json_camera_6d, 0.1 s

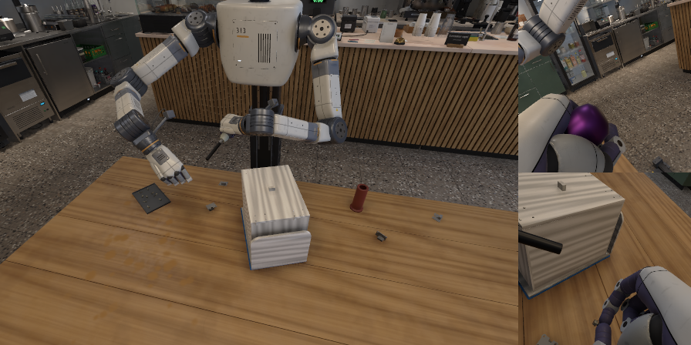R -234 22 827, 25 57 78, 63 52 -58, 0, tips 19 40 106, 20 53 108, 7 45 63, -10 43 56, -22 42 51. L -94 -139 942, -12 38 92, 83 55 -12, 0, tips 36 -63 103, 19 -34 73, 6 -34 72, -9 -31 65, -22 -30 62. Base. Camera 712, 0 -79 -62
{"right": {"position": [-0.234, 0.022, 0.827], "rotation": [0.735, -0.636, 0.233, 0.630, 0.515, -0.581], "gripper": 0.000, "thumb": [0.019, 0.040, 0.106], "index": [0.020, 0.053, 0.108], "middle": [0.007, 0.045, 0.063], "ring": [-0.010, 0.043, 0.056], "little": [-0.022, 0.042, 0.051]}, "left": {"position": [-0.094, -0.139, 0.942], "rotation": [0.552, -0.741, 0.382, 0.825, 0.552, -0.122], "gripper": 0.000, "thumb": [0.036, -0.063, 0.103], "index": [0.019, -0.034, 0.073], "middle": [0.006, -0.034, 0.072], "ring": [-0.009, -0.031, 0.065], "little": [-0.022, -0.030, 0.062]}, "base": [0.000, 0.000, 0.000]}

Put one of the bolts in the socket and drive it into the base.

{"right": {"position": [-0.214, 0.016, 0.810], "rotation": [0.642, -0.714, 0.279, 0.727, 0.450, -0.519], "gripper": 0.000, "thumb": [0.021, 0.052, 0.098], "index": [0.021, 0.042, 0.100], "middle": [0.007, 0.045, 0.063], "ring": [-0.010, 0.043, 0.057], "little": [-0.022, 0.042, 0.051]}, "left": {"position": [-0.093, -0.139, 0.942], "rotation": [0.552, -0.739, 0.387, 0.825, 0.552, -0.124], "gripper": 0.000, "thumb": [0.033, -0.074, 0.096], "index": [0.021, -0.045, 0.054], "middle": [0.008, -0.042, 0.054], "ring": [-0.010, -0.041, 0.054], "little": [-0.021, -0.040, 0.050]}, "base": [0.000, 0.000, 0.000]}
